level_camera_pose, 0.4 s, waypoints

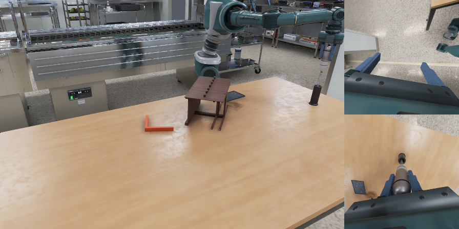R 798 351 1363, 0 100 1, 81 1 -59, 34. L 696 179 2210, 40 91 -11, -91 38 -17, 110. Base. Camera 621, 0 45 89, 100 0 0
R700588591500600501581501441034 L674545803540591489409538483110 B500500500

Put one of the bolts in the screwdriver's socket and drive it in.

R700579591500600501581501441000
